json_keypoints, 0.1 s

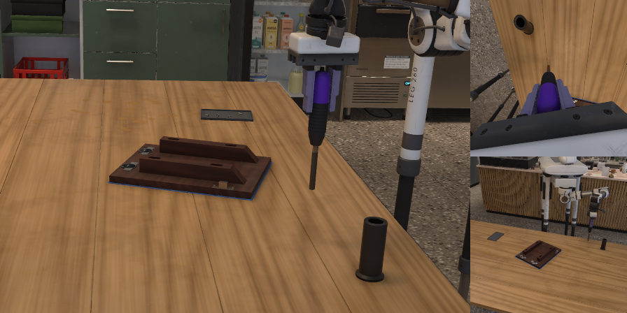R 652 133 261, 0 -1 -100, 97 -26 0, 31. Base. Camera 1482 1165 591, -51 -80 -31, -85 53 5
{"arm": {"points": [652.4, 134.5, 381.2, 627.1, 140.1, 261.3, 676.7, 126.9, 261.2]}, "base": [0.0, 0.0, 0.000]}

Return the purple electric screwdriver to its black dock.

{"arm": {"points": [647.7, 174.5, 392.2, 636.9, 178.4, 272.3, 655.5, 170.0, 272.1]}}
